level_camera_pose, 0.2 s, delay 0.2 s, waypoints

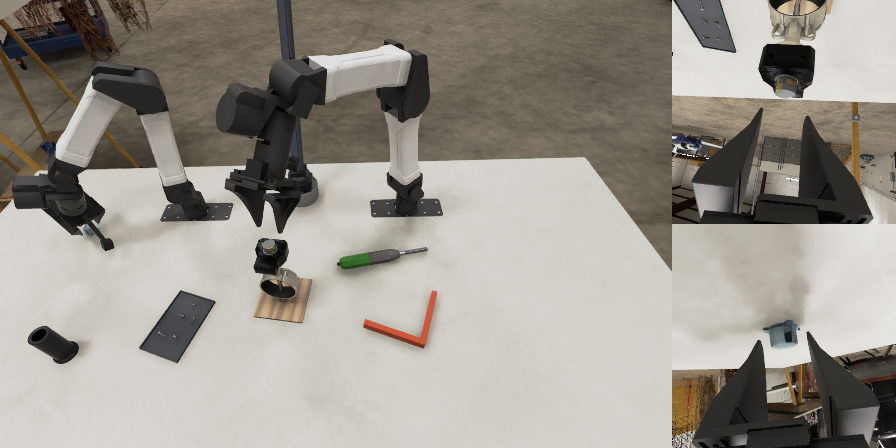R -702 695 626, -54 76 34, -53 0 -85, 46. L -137 475 425, -25 76 -60, 93 0 -38, 42. Camera 717, -3 75 66, 100 3 0
R325674406446576534447500415046 L466619356475576440593500462042

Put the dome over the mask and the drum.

R324675407446577535447501416045
